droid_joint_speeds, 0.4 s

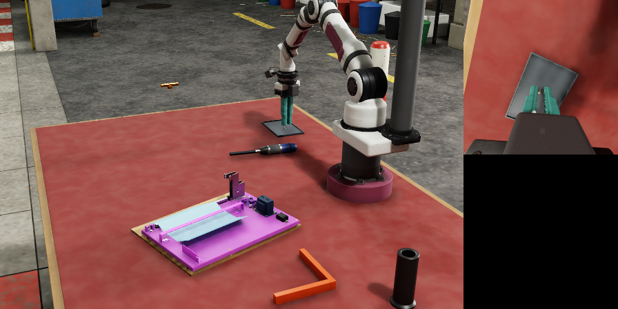R joints 91 53 79 -15 56 146, -12 -485 793, 0 0 -100, 95 31 0, 11. Camera 795 1218 1456, -31 -87 -38, -94 34 -2

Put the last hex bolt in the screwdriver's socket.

[0.00, 0.03, -0.02, 0.01, -0.01, 0.04, 0.83]
